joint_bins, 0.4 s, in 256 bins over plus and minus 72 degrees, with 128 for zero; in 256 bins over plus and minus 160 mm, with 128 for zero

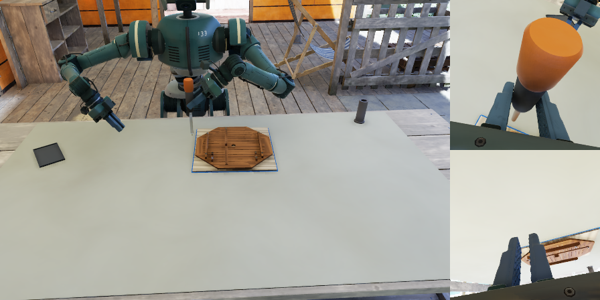R joints 27 73 -30 111 -74 71 -55, 408 -273 120, 12 60 -79, -98 18 -1, 12. L joints 59 32 -44 105 -91 72 -21, 475 13 247, 13 -79 -60, -99 -17 0, 29. Torso joints 333. Base. Camera 1610 95 793, -83 3 -55, 5 100 -1

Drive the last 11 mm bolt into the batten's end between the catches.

144 130 120 126 101 160 134 28 125 137 135 111 141 133 102 0 128 128 128 128
